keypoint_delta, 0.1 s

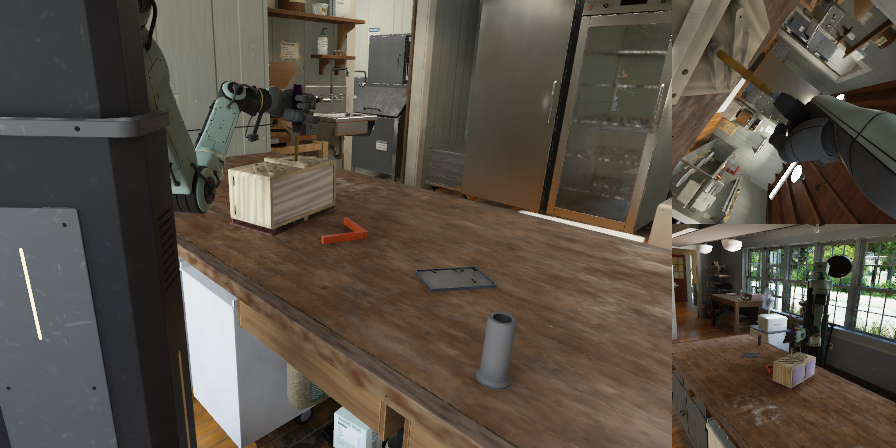R -37 110 1315, 100 6 -6, 6 4 100, 0, tips 44 76 123, 27 50 77, 7 48 77, -14 45 71. Base. Camera 425, 1 32 95, 100 -2 0

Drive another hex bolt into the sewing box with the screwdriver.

R501507500500494500500495500t499502499i501507492m500505496r500502497
